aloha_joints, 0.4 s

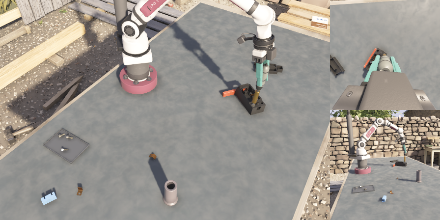R joints 31 36 80 -22 60 11, 437 -283 181, 15 -19 -97, -81 -59 -1, 30. Camera -66 -1007 880, 13 67 -73, 98 -18 0
[0.535, 0.633, 1.396, -0.388, 1.040, 0.192, 0.38]

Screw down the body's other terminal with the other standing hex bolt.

[0.519, 0.643, 1.420, -0.407, 0.997, 0.249, 0.00]
